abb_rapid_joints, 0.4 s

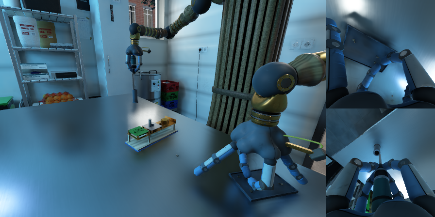R joints 107 76 -103 125 70 -83 6, 420 -561 261, 8 0 -100, 97 25 8, 21, tips 0 -21 174, 21 0 174, 0 20 175, -20 -1 174. L joints 75 62 -118 100 55 -71 -93, 540 392 19, 0 0 -100, 65 76 0, 8, tips 0 14 163, 140 0 163, 0 -14 163, -146 0 158. Torso joints 472. Base. Camera 945 519 345, -57 -76 -32, -80 60 1
T_ROB_R: MoveAbsJ [106.9,76.1,-102.8,125.1,69.6,-83.4,5.9], vmax, fine, tool0;
T_ROB_R: g_MoveTo 21.3;
T_ROB_R: Set_thumb [0.0,-20.5,174.5];
T_ROB_R: Set_index [20.6,0.0,173.5];
T_ROB_R: Set_middle [0.1,20.4,174.9];
T_ROB_R: Set_ring [-20.4,-0.9,174.4];
T_ROB_L: MoveAbsJ [75.0,61.6,-118.1,99.8,55.1,-70.6,-92.6], vmax, fine, tool0;
T_ROB_L: g_MoveTo 8.1;
T_ROB_L: Set_thumb [0.0,14.2,163.1];
T_ROB_L: Set_index [140.0,0.1,162.8];
T_ROB_L: Set_middle [0.1,-13.5,162.7];
T_ROB_L: Set_ring [-145.6,0.0,158.0];
Set_torso [471.6];
Set_base [0.0,0.0,0.0];

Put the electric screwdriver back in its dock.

T_ROB_R: MoveAbsJ [106.8,81.8,-105.9,124.3,72.4,-77.3,5.8], vmax, fine, tool0;
T_ROB_R: g_MoveTo 6.4;
T_ROB_R: Set_thumb [1.0,0.5,160.4];
T_ROB_R: Set_index [-7.4,0.1,154.5];
T_ROB_R: Set_middle [1.0,-10.6,152.9];
T_ROB_R: Set_ring [8.6,0.1,154.4];
T_ROB_L: MoveAbsJ [75.0,61.5,-118.2,99.6,55.0,-70.5,-92.7], vmax, fine, tool0;
T_ROB_L: g_MoveTo 7.8;
T_ROB_L: Set_index [145.6,0.1,157.1];
T_ROB_L: Set_middle [0.1,-13.4,163.2];
T_ROB_L: Set_ring [-146.0,0.0,157.9];
Set_torso [473.5];
Set_base [0.1,0.1,0.0];
